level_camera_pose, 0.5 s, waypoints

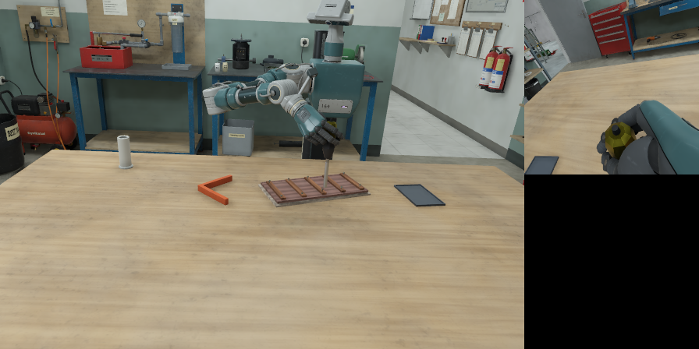R 234 336 1099, 79 61 3, 0 4 -100, 0, tips 14 39 122, 26 47 123, 6 50 123, -10 44 55, -22 42 51. Base. Camera 527, 2 38 92, 100 -4 0
R559584525579561503500504400000t500500500i500500500m500500500r500500500l500500500 B500500500

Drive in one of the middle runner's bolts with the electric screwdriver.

R558585526579561503500504400000t500530485i494489495m499486490r500499501l501499500
